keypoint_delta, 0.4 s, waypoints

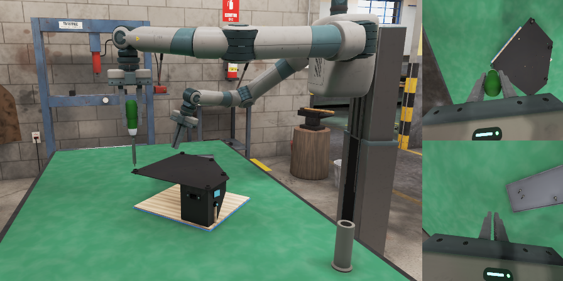R -178 414 1592, -33 94 -2, 85 29 -45, 8. L -254 195 1055, 0 100 0, 96 0 28, 36. Base. Camera 486, 0 24 97, 100 0 0

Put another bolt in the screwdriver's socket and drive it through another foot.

R534518500571522513576507498 L500499500491500497510500503 B500500500
